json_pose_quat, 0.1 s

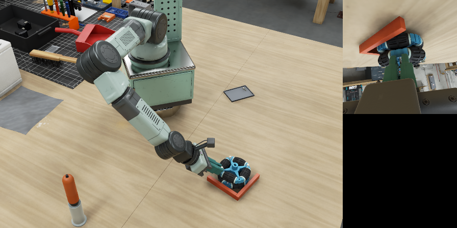R 462 93 69, 4 73 -68, -100 5 0, 8. Camera 1254 -290 1082, -72 20 -66, 27 96 0
{"arm": {"position": [0.462, 0.093, 0.069], "rotation": [0.291, -0.631, 0.664, 0.277], "gripper": 0.008}}

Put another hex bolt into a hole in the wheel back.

{"arm": {"position": [0.462, 0.093, 0.068], "gripper": 0.005}}
